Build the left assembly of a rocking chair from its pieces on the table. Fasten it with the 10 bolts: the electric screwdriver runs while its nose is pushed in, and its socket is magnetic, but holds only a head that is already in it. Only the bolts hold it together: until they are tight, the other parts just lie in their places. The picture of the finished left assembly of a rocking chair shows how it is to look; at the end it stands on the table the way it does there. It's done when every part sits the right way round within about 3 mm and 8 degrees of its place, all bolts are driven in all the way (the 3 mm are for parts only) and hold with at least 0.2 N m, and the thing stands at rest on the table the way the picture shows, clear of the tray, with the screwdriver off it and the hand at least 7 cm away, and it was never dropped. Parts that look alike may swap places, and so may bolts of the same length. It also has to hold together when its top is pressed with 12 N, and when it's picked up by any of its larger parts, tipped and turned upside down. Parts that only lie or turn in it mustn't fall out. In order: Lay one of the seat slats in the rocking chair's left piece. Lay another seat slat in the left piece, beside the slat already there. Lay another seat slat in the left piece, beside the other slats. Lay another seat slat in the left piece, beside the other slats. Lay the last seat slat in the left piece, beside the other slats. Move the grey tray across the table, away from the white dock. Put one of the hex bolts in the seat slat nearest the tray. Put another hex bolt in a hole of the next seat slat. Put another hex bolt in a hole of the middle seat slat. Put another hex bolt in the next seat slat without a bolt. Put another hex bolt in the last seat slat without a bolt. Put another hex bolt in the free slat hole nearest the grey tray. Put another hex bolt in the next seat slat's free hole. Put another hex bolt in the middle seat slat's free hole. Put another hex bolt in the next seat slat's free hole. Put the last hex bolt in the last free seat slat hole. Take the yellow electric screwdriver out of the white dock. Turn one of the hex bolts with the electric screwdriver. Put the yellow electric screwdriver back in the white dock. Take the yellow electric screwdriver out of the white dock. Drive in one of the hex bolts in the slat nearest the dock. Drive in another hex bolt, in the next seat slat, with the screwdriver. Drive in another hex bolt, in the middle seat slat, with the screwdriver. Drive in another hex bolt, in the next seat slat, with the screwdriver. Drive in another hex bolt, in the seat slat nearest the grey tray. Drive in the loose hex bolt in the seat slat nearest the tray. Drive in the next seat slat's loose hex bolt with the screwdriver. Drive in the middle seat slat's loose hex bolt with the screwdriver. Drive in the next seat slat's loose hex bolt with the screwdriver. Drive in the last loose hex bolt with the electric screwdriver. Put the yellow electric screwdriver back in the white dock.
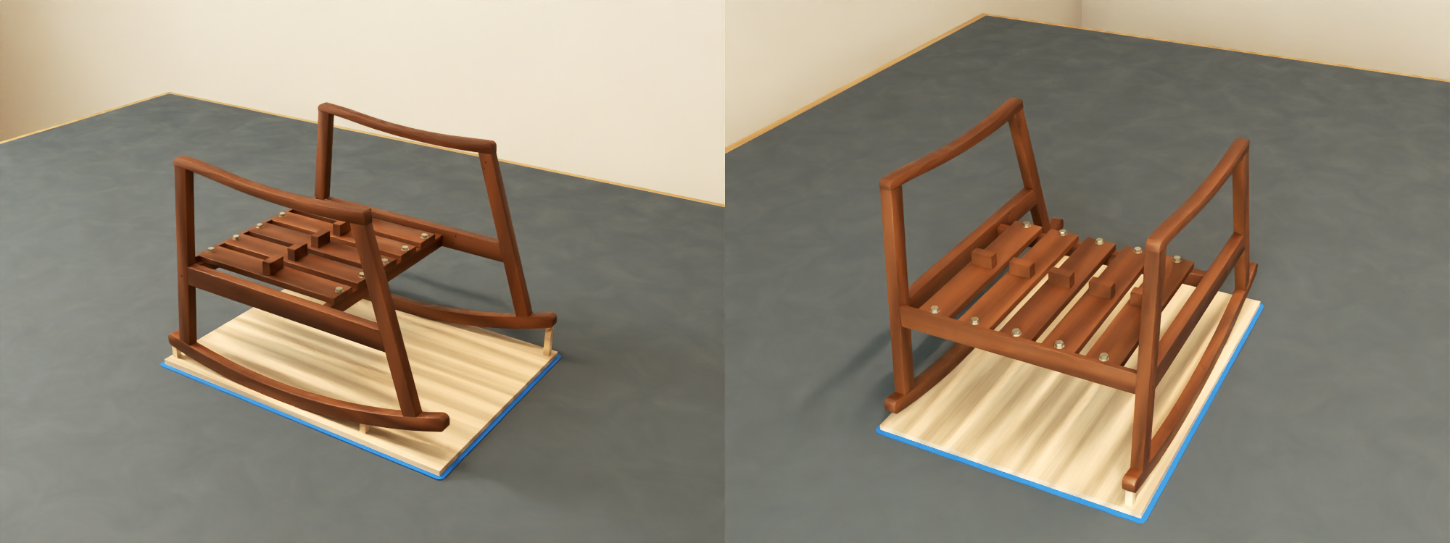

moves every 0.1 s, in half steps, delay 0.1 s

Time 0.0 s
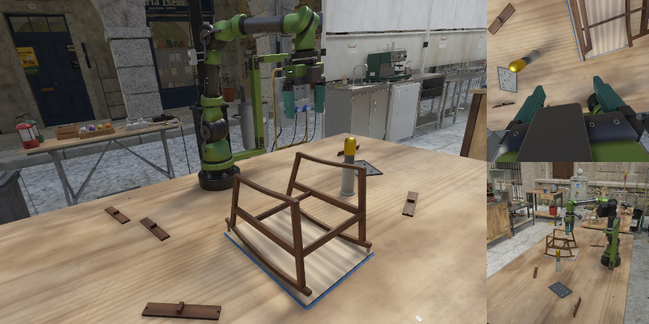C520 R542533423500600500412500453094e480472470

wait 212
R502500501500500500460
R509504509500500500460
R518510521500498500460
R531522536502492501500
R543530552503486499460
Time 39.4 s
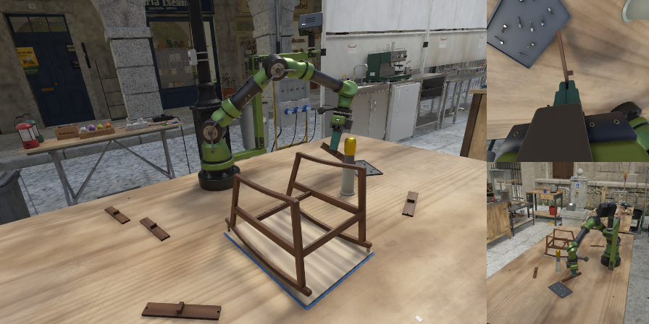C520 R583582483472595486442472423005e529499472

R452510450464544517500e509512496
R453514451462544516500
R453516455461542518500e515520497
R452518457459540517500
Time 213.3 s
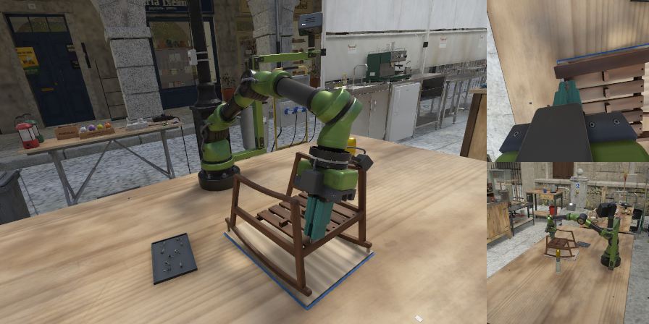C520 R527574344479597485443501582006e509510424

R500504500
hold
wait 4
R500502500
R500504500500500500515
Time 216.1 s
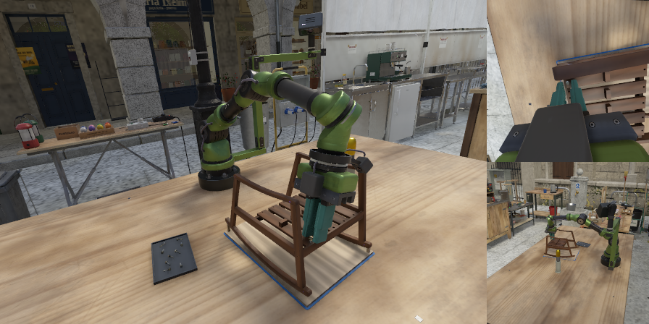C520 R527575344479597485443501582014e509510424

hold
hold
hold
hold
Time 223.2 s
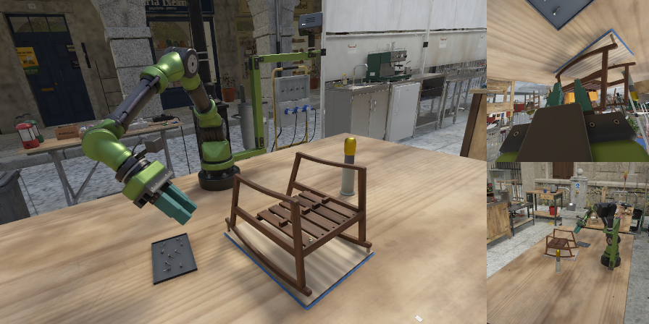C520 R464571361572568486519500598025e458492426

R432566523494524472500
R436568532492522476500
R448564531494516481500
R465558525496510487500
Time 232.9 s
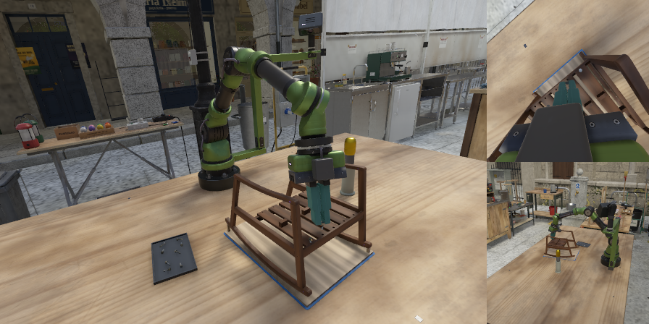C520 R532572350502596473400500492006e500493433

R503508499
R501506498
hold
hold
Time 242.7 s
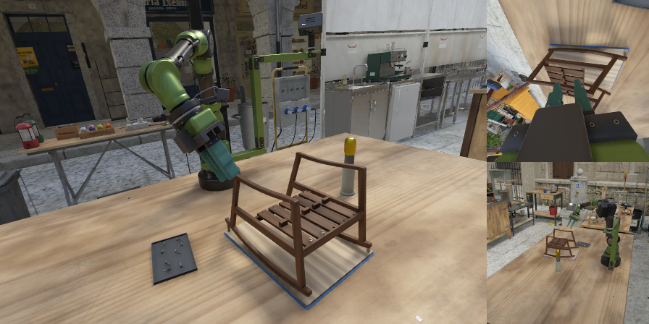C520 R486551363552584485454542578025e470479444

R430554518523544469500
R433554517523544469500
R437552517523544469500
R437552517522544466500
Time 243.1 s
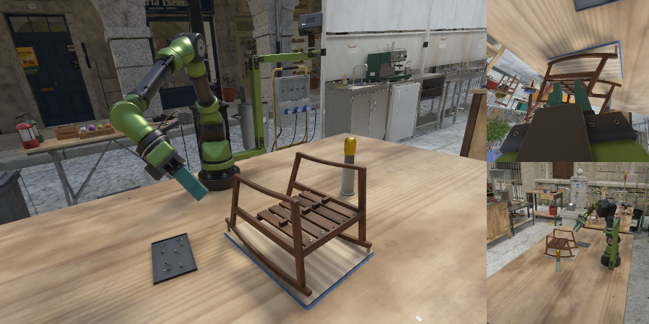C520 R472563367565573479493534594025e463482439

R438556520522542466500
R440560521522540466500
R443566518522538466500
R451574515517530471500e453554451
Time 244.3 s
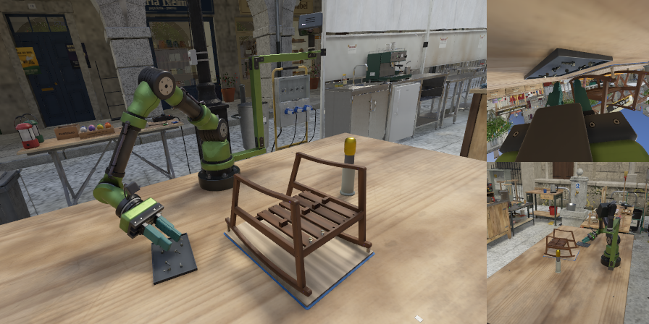C520 R451595374577550461545501589025e444503421

R501506498
hold
R500502500
hold
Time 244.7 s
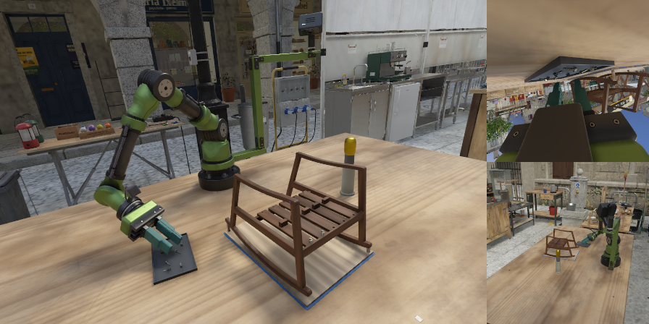C520 R451596373577550461545501589025e444503421

hold
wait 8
R500500500501500498489
R501502503
R502504505500502500500
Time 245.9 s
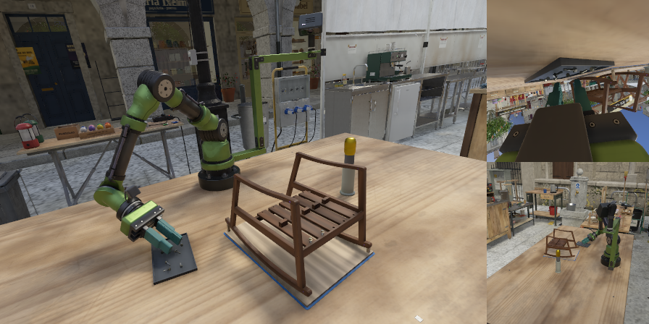C520 R451596374578550461545500589021e443504420

R503506504
R502506501
R502508501
R500508500
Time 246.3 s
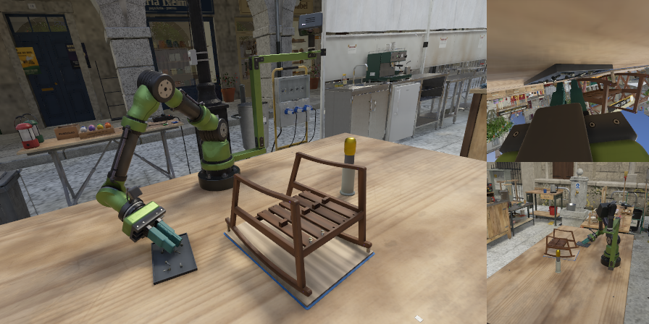C520 R451597374577550460545500589014e443504420

R500508500
R500508500
R500506500
R498506499
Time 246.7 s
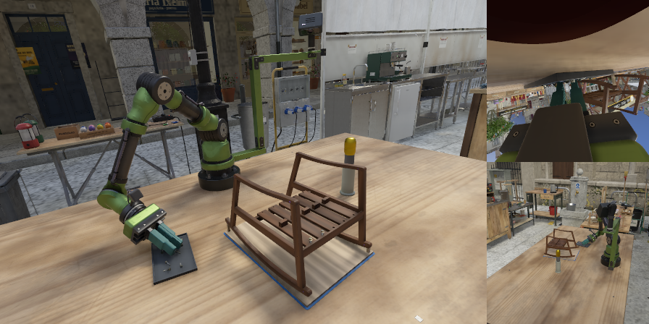C520 R452599374577550460546500589014e443505420

hold
R500502500
R502502501502500501486
hold
hold
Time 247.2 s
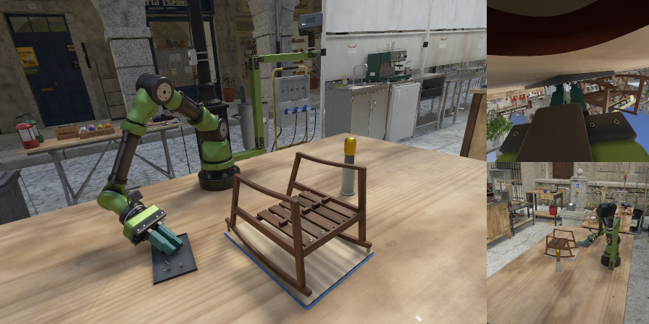C520 R451599374577550460546500589014e443505419

hold
hold
hold
hold
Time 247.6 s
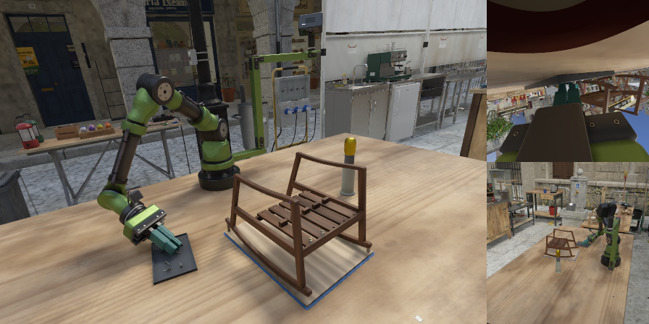C520 R451599374577550460546500589006e443505419

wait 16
R499498502
R502486501
R510468498499498502500
R524450492495494504500
R539438486493488510500
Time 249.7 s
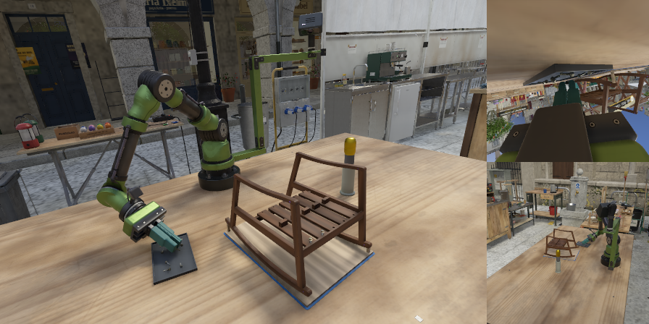C520 R453595374577551461545501589006e446500422

R550430481488480519500
R555428481483470525500
R557428482478462529500
R556428484473458531500
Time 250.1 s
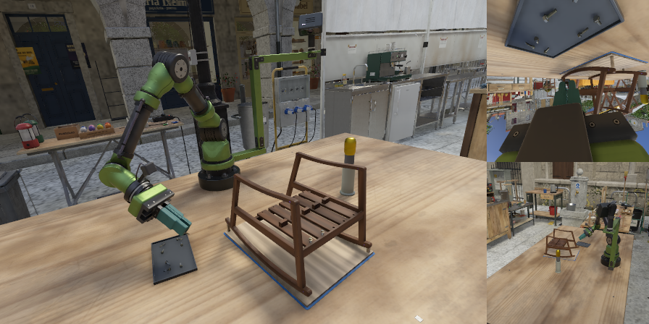C520 R464580370575559469527516595006e458489430

R557430487473458531500
R557432487474458529500
R556434488472456528500
R555438490472456528500
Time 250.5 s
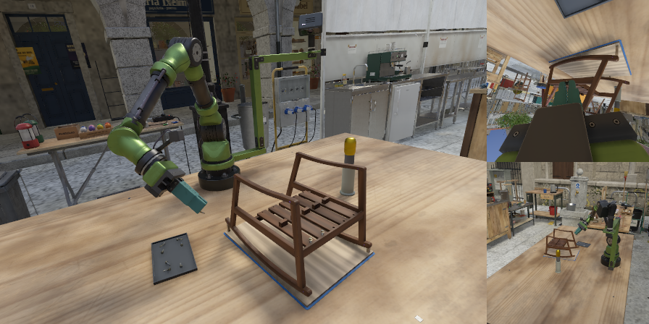C520 R476564367568570479490538592006e466482439

R556442488472456528500
R558446487473456526500
R564450490473454526500
R565458491473454526500
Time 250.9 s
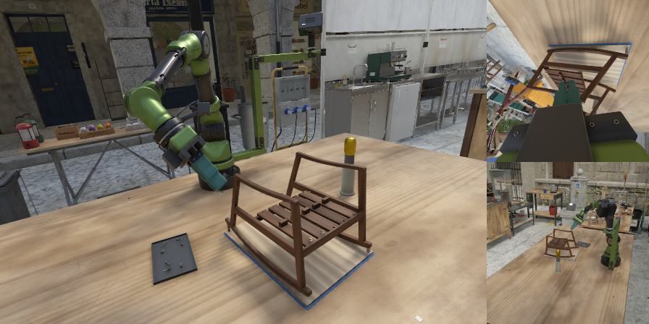C520 R489552364558580484452549572006e471479445

R567468492475454527500
R568480490475454527500
R571492489475454527500
R573504490475454527500
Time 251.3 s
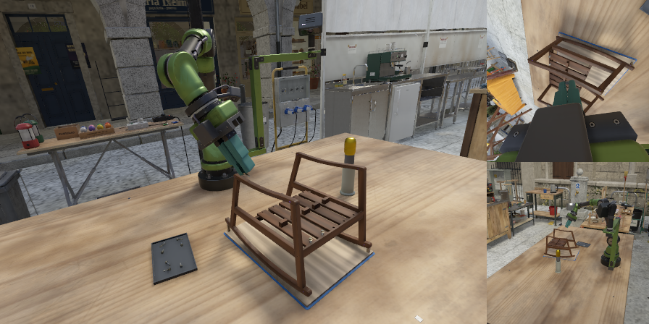C520 R503546362545588486421547540006e476479446

R573516490476454528500
R569526488476454528500
R565532487478454529500
R564538486478454529500
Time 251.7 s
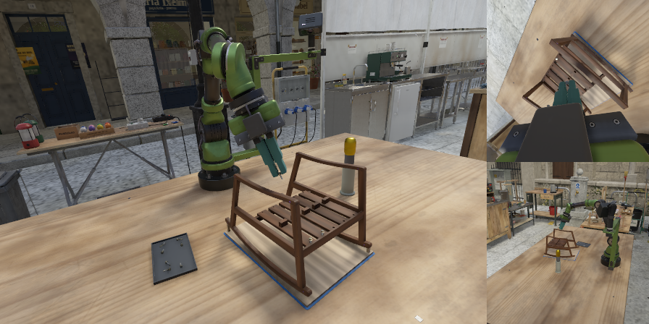C520 R519550360531594483405532501006e484481443

R563546488480454530500
R560554488483458529500
R558560487485466524500
R548558489489476517500
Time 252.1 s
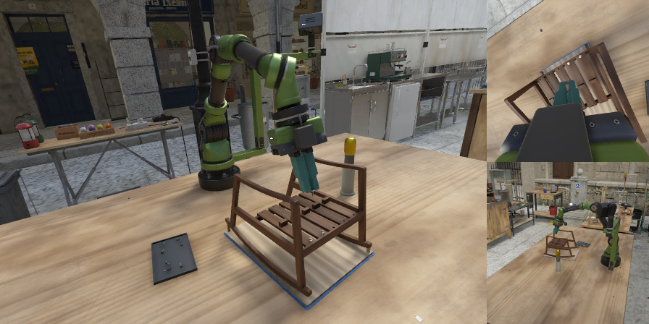C520 R532560357516596478406508467006e493487438

R531546492494488508500
R517534493498496504500
R509526496499498502500
R503518499
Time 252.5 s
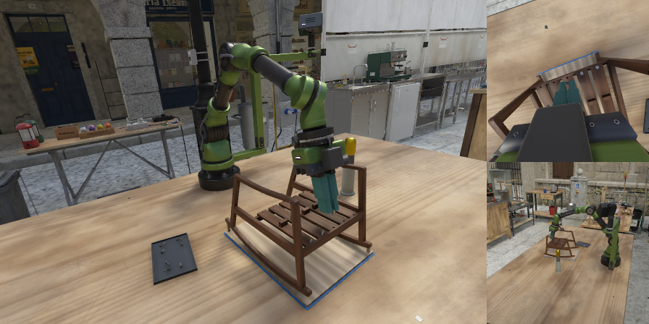C520 R539570355511596475409500459006e498491435

R500514500
R500510500
R498508499
R498506499
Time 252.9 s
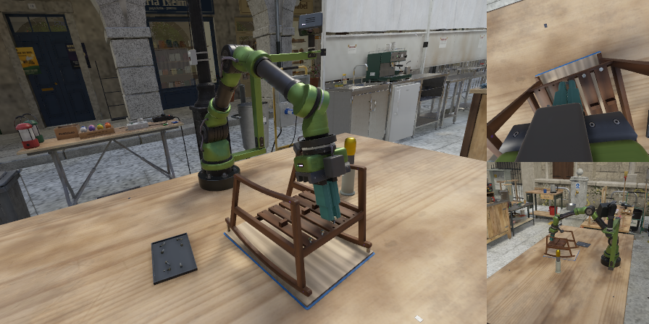C520 R539573355511596475409500458006e498492434

hold
hold
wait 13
R500502500
R500504500
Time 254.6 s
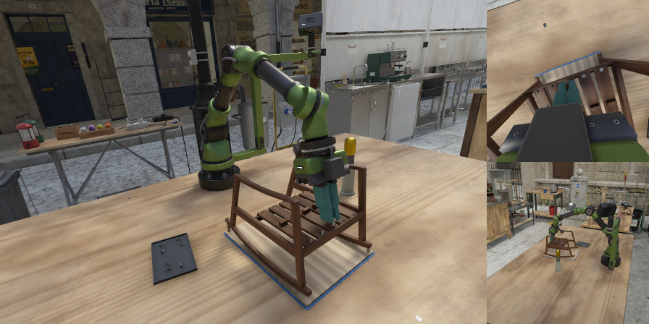C520 R539573355511596475409500458006e498492434

R500506500
R500506500
R500504500
R501504498
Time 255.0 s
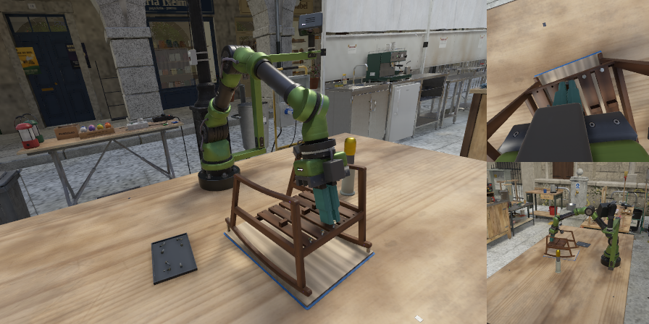C520 R539574355512596475409500458006e498492434

R501504498
hold
R500502500
hold
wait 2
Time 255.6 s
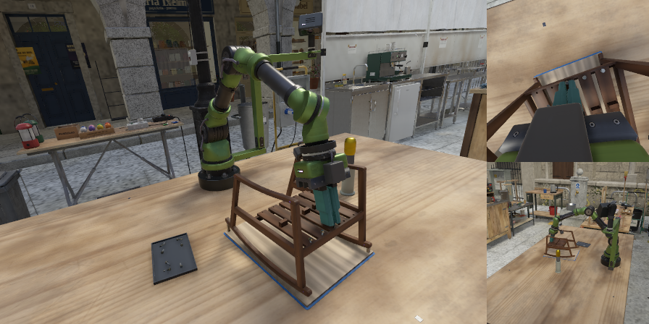C520 R539575355511596475409500459006e498492433

hold
hold
R500502500500500500514
R498502499500500500508
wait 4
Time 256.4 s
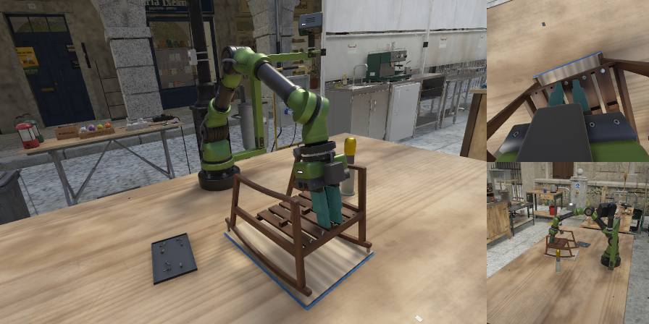C520 R539575355511596475409500459014e498493433

hold
hold
hold
hold
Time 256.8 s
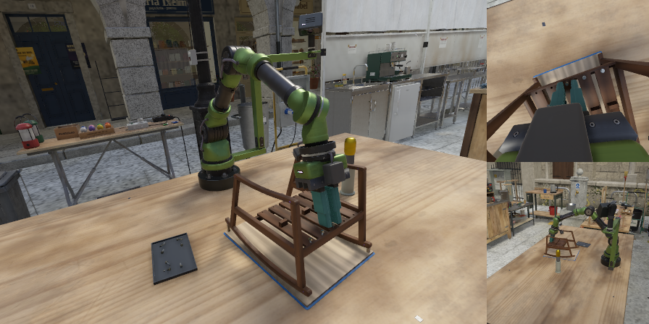C520 R539575355511596475409500459014e498493433

hold
hold
hold
hold
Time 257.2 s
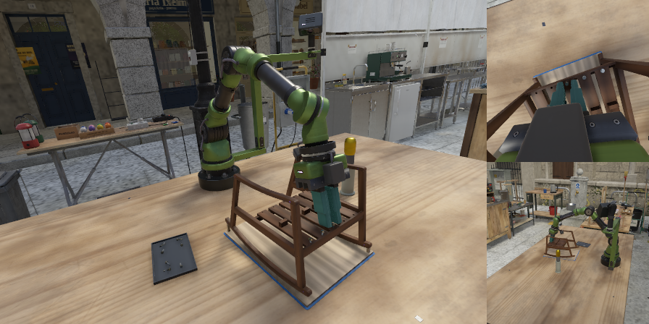C520 R539575355511596475409500459014e498493433

hold
hold
hold
hold
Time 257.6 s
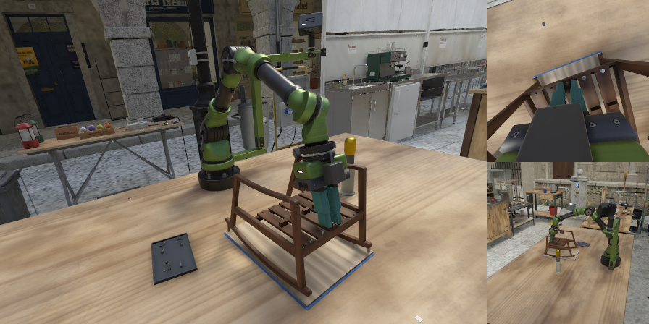C520 R539575355511596475409500459014e498493433

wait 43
R499492502
R499482502
R492460503501502498500
R484438505503506495500
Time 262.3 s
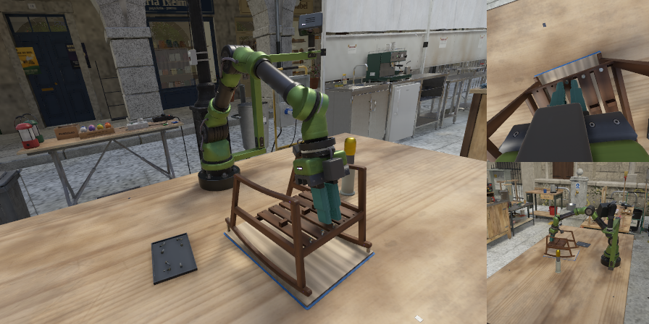C520 R538571355512596475409501459014e497491435

R469424504507518486500
R454420501510530476500
R443426497513538471500
R442440499517544468511
